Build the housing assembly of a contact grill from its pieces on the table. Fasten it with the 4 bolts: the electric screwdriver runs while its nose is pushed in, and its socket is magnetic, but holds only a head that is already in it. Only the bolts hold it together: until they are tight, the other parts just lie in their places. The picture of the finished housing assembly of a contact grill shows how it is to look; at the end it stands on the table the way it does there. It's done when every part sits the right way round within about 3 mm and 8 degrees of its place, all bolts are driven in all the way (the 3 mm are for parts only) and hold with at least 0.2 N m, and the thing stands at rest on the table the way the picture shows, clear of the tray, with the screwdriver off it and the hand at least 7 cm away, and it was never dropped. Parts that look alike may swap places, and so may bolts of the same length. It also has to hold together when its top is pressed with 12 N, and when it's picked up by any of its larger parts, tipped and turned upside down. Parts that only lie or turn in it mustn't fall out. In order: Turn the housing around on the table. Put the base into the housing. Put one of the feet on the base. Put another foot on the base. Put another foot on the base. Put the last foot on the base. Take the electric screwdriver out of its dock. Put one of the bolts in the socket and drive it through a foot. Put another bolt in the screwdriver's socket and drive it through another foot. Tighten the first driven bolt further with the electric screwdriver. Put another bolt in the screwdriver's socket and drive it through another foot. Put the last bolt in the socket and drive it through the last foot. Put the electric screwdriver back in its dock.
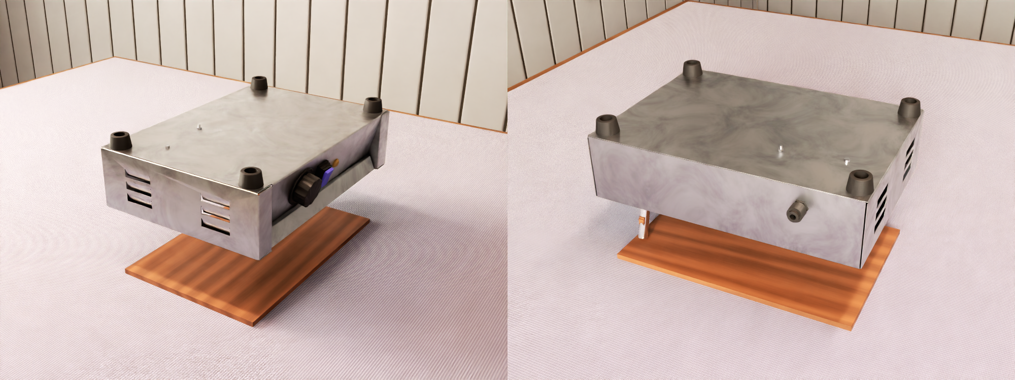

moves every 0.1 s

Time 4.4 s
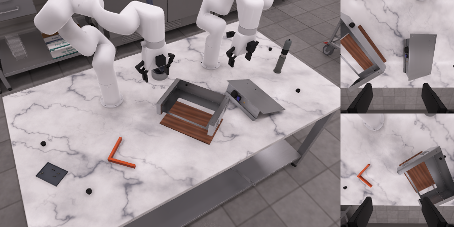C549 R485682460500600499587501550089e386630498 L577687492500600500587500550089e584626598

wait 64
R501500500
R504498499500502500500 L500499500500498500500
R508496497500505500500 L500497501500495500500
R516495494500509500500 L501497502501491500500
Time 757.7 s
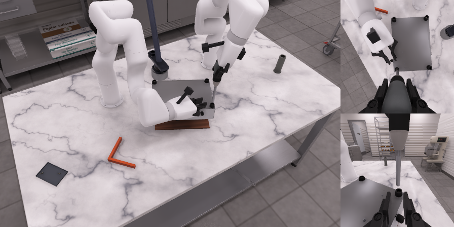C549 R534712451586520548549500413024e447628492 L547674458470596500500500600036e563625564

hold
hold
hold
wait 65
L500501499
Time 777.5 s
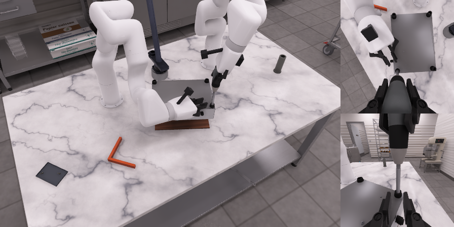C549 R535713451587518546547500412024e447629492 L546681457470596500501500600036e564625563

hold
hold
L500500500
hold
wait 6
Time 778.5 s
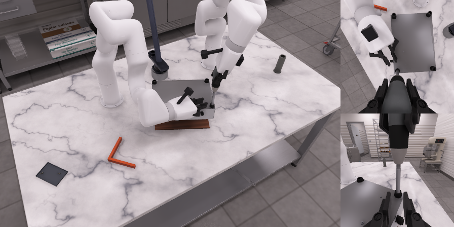C549 R535713451587518546547500412024e447629492 L546681457470596500501500600036e564625563

hold
hold
hold
hold
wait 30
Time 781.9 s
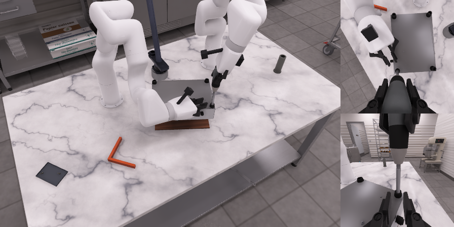C549 R535713451587518546547500412024e447629492 L546681457470596500501500600036e564625563

hold
hold
hold
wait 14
R500500500500500500503
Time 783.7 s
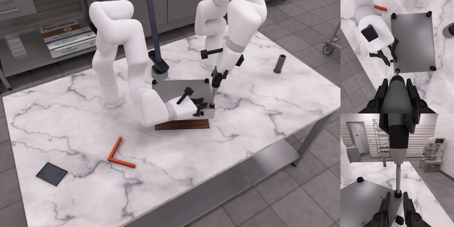C549 R535713451587518546547500412024e447629492 L546681457470596500501500600036e564625563

R503500501500500500503
R506500502500500500503
R511501505500500500495
R514503506
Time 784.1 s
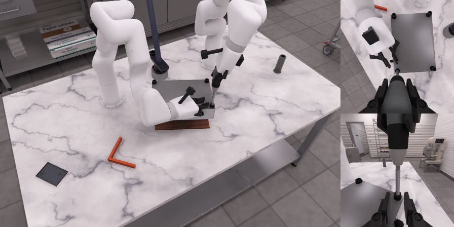C549 R538713452587518546547500412027e448629493 L546681457470596500501500600036e564625563

R517504508
R516504507500500500505
R514503507
R511503507
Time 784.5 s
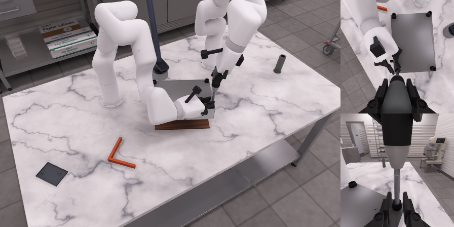C549 R544714455587518547547500412022e451630493 L546681457470596500501500600036e564625563

R508502505
R505502503
R503501502
hold
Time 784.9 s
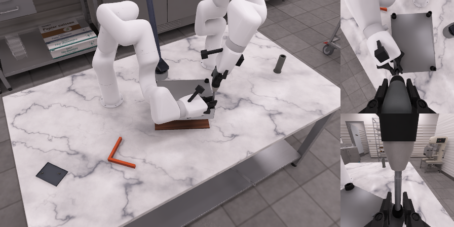C549 R547715457587518547547500412022e452631494 L546681457470596500501500600036e564625563

hold
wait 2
R500500500500500500478
hold
hold
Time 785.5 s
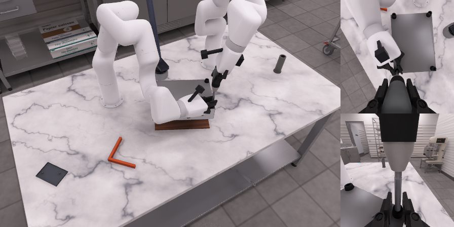C549 R547715457587518547547500412017e452631494 L546681457470596500501500600036e564625563

hold
hold
hold
hold
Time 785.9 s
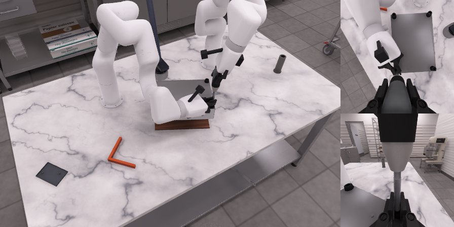C549 R547715457587518546547500412010e452631494 L546681457470596500501500600036e564625563

hold
hold
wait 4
R499500501500501500500
R500500500500504500500
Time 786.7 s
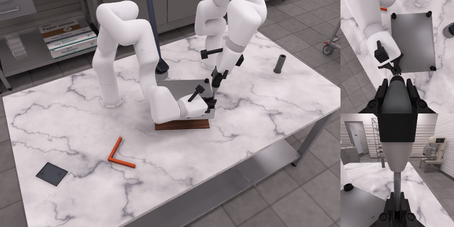C549 R547715457587518545546501411010e452631494 L546681457470596500501500600036e564625563

R500500500500507500500
R500499500500508500500
R499500499499507500500
hold
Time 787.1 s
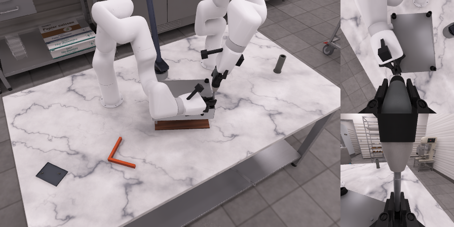C549 R547715457592518536537501407010e448628496 L546681457470596500501500600036e564625563

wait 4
R499499499500501500514
R499499499500501500509
hold
hold
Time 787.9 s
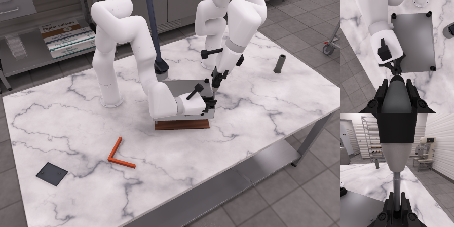C549 R547715457592518536536501407014e447628496 L546681457470595500501500600036e564626563

hold
R501500501
hold
hold
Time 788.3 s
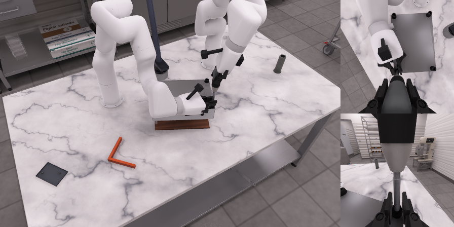C549 R547715457592518535536501407019e447628496 L546681457470595500501500600036e564625563

hold
hold
R500500500500500500481
hold
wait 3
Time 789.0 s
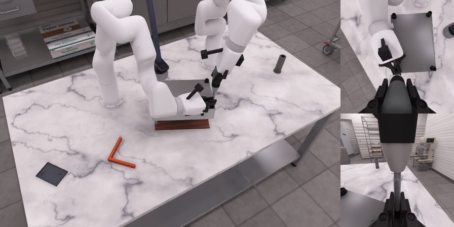C549 R547715457592518536536501407011e447628496 L546681457470596500501500600036e564625563

hold
hold
hold
hold
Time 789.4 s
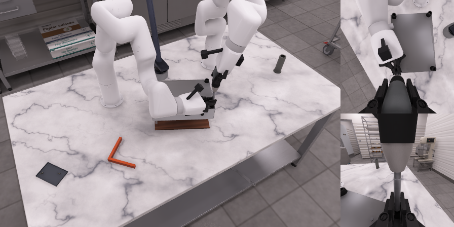C549 R547715457592518536536501407010e447628496 L546681457470596500501500600036e564625563

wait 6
R500500499500499500500
R500500499500495499500
R500500499500491499500
R500500500500490500500
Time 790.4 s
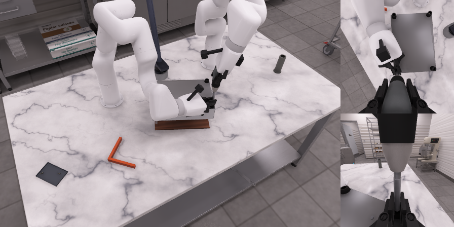C549 R547715457589517542543501410010e450630495 L546681457471596500501500600036e564625563

R500500500499490500500
R500500500499491500500
R500500500500490500500e516510495
R499500500500490500500
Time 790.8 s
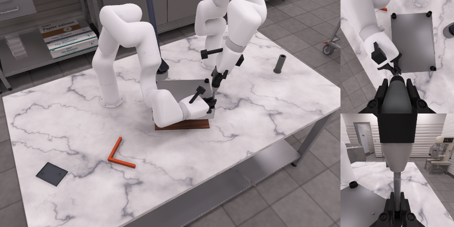C549 R547715457582518555556501417010e457633492 L546681457470596500501500600036e564625563

R500500500500490500500
R499500500500490500500
R500500500500490500500
R500500500500490500500
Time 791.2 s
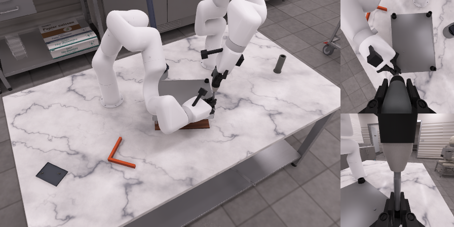C549 R547715457573518566567501426010e462638488 L546681457470595500501500600036e564625563

R500500501500490500500
R500500501500490500500
R500500501500492500500
hold
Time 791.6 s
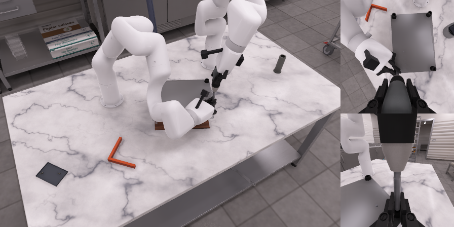C549 R547715456563518576577500436010e466643485 L546681457470595500501500600036e564625563

R500500501500498500500
hold
hold
hold
hold
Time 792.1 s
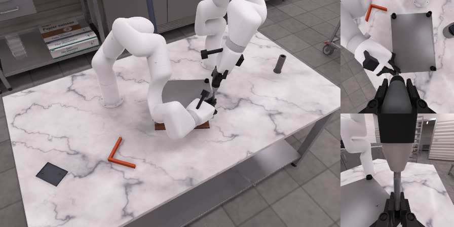C549 R547715456562518577578500437010e467643484 L546681457470595500501500600036e564625563

R501500501501497500500
R501500500500493500500
R501500500500491500500
R501500500500491500500
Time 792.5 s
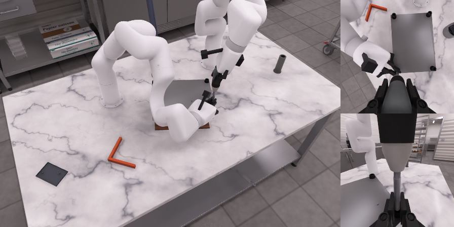C549 R547715456555518582583501444010e469646481 L546681457470595500501500600036e564625563

R501500500500491500500
R500499500500491500500e509515492
R500499499500491500500
R501499500501491500500
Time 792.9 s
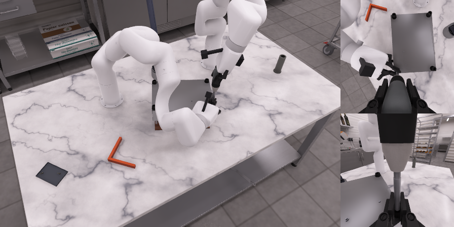C549 R547715456543518588590500456010e473652478 L546681457470595500501500600036e564625563

R501499499501491500500
R501500500500491500500
R501500499500491500500
R500500499500491500500
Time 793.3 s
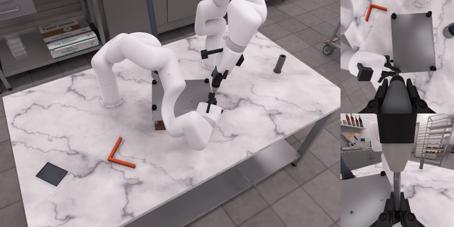C549 R547715456532518593595500468010e475659473 L546681457470595500501500600036e564625563

R500500499500491500500
R500500500500492501500
R500500500501495501500
hold
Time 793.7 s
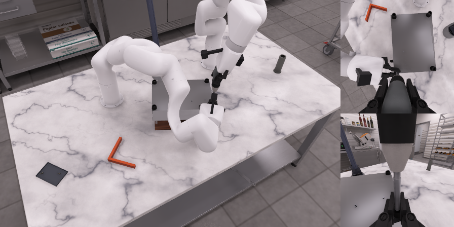C549 R547715456519518597598500480010e476665469 L546681457470595500501500600036e564626563

hold
hold
hold
R500500500500500500514
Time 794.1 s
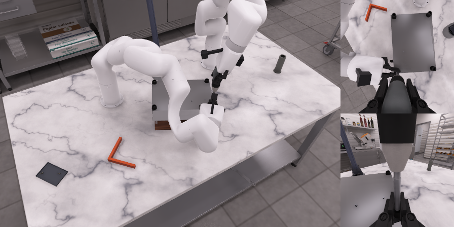C549 R547715456519518597598500481010e476665469 L546681457470595501501500600036e564626563

R500500500500500500509
hold
hold
hold
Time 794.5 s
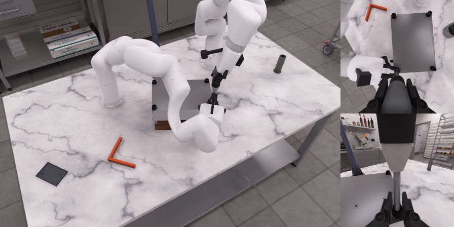C549 R547715456519518597598500481019e476665469 L546681457470596500501500600036e564625563

hold
hold
hold
hold
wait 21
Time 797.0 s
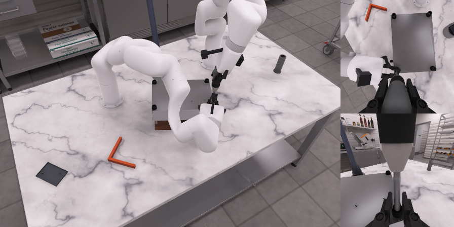C549 R547715456519518597598500481019e476665469 L546681457470596500501500600036e564625563

hold
hold
hold
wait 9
R500500500500504501500
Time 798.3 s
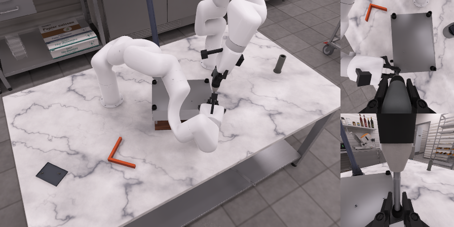C549 R547715456519518597598500481019e476665469 L546681457470596500501500600036e564625563

R500499500501510501500
R500499500500514500500
R499500500500516500500
R499500500500516500500e493476520
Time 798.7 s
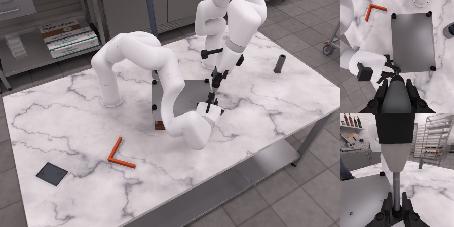C549 R547715456536517592593501463019e473655474 L546681457470595500501500600036e564625563

R499500499500516500500
R500500501500515500500
R499500501499515500500
R499500501499516500500
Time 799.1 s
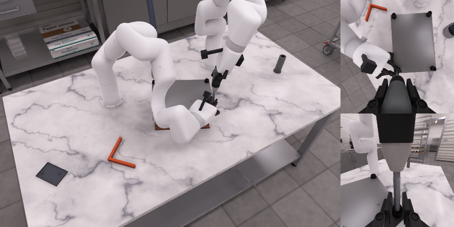C549 R547715457556517581582501443019e469646482 L546681457470596500501500600036e564625563

R500499500500517500500
R500500500500516500500
R500499500500516500500
R499499499500516500500
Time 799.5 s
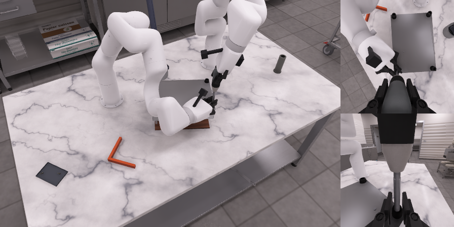C549 R547715456574517565566501425019e461637488 L546681457470595500501500600036e564625563

R500500501500516501500e481484516
R500500501499516501500
R500499500499515500500
R499500499500512500500
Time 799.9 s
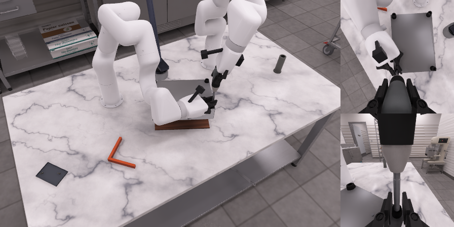C549 R547714456587517546547500412019e453631494 L546681457470595500501500600036e564625563

hold
hold
hold
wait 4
R500500500500500500481
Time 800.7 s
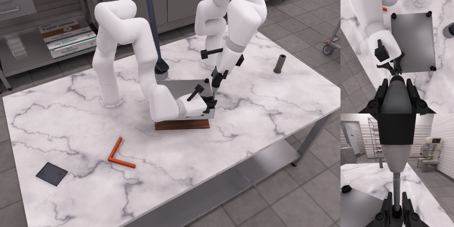C549 R547715457589517542543501410019e450630495 L546681457470596500501500600036e564625563

hold
hold
hold
hold
